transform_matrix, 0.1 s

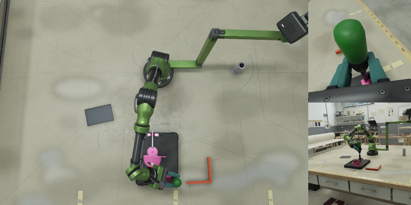R 564 69 202, 22 81 -55, 97 -25 0, 36. Camera 417 -34 1364, -18 1 -98, 0 100 1
matrix: 0.135 0.967 0.216 0.564 0.528 -0.255 0.810 0.069 0.838 0.005 -0.545 0.202; gripper: 0.036

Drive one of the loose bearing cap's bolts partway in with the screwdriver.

matrix: 0.139 0.967 0.214 0.564 0.538 -0.255 0.803 0.068 0.831 0.003 -0.556 0.212; gripper: 0.020
